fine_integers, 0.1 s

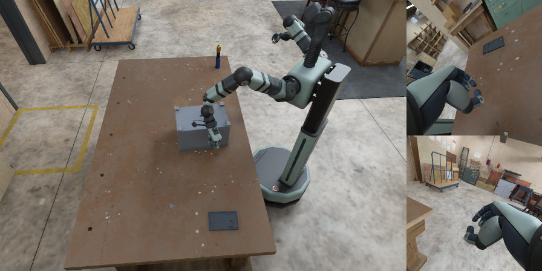R 522 -479 237, 52 27 -81, 68 -71 20, 5, tips 14 26 91, 15 52 92, 5 36 62, -8 34 55. L 228 622 166, 0 15 -99, 98 -20 -3, 2, tips 15 -29 90, 15 -51 91, 5 -36 62, -9 -34 55. Base. Camera -310 1327 1251, 43 -50 -75, -76 -65 0
52244,-47862,23740,-26967,-11883,-9593,538,1448,2631,9060,1513,5235,9168,540,3623,6240,-821,3366,5526,22758,62236,16647,-23437,-19157,-1441,222,1453,-2858,9025,1516,-5052,9140,539,-3628,6216,-870,-3407,5523,0,0,0

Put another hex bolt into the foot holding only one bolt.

52266,-47872,23719,-26969,-11873,-9582,484,1459,2680,9062,1512,5236,9163,538,3625,6251,-823,3363,5459,20317,63299,13553,-22157,-21243,-1331,274,1418,-2805,9067,1507,-5066,9147,537,-3633,6162,-870,-3407,5533,-9,0,1
